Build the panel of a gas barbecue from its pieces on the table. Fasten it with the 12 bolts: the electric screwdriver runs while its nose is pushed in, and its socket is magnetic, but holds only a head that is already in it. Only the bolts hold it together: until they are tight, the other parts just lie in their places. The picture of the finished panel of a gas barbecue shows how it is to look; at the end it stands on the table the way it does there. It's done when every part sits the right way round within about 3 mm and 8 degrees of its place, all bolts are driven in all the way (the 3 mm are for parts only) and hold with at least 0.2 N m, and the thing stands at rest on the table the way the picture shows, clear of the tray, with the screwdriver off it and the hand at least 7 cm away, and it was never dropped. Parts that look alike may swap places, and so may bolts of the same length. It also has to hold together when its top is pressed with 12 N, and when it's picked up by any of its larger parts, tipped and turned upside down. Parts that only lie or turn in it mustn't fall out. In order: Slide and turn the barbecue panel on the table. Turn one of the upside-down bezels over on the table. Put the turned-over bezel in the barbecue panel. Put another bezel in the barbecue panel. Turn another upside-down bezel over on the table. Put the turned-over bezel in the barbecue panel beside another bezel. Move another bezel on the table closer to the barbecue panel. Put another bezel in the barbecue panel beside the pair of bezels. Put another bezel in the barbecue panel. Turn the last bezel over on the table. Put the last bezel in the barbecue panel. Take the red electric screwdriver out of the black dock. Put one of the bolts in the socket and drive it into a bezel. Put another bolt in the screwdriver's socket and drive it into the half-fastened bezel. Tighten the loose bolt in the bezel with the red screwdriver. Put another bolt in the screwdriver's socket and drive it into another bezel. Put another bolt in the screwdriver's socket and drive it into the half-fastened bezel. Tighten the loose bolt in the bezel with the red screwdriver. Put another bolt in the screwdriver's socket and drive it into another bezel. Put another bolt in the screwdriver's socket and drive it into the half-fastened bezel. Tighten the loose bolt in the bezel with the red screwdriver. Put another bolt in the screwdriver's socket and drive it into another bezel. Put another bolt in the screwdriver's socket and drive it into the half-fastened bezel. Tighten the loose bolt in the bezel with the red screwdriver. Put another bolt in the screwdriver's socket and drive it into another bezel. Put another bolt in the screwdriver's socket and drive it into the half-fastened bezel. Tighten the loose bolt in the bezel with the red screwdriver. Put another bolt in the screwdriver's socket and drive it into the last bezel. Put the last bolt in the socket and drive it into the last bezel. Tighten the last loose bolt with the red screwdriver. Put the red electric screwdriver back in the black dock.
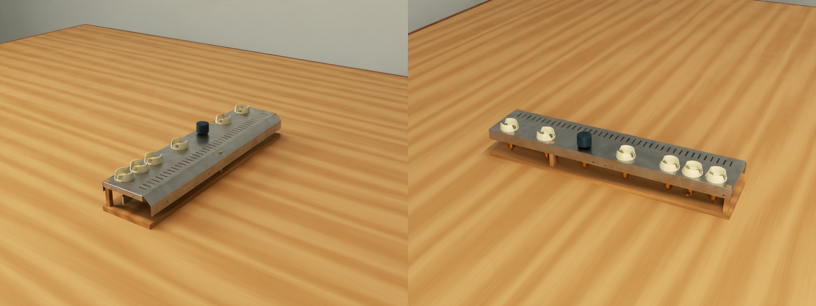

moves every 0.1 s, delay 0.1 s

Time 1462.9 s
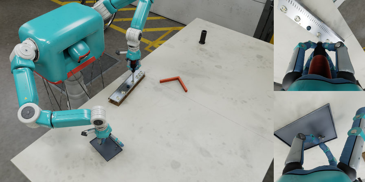C544 R465767437506599512544486589004t500491611i597500608m500509611r404500608e389714430 L498734539498600499422499562022t500519621i518500622m500483621r482500621e517637595

L493501489510500494500t501478486i468502476m504528481r531502477
L493502488512500493500t501478486i468502476m504528481r531502477e483498459
L492502487512500493500t501478486i468502476m504528481r531502477
L491503487512500493500t501478487i468502477m504528481r531502477
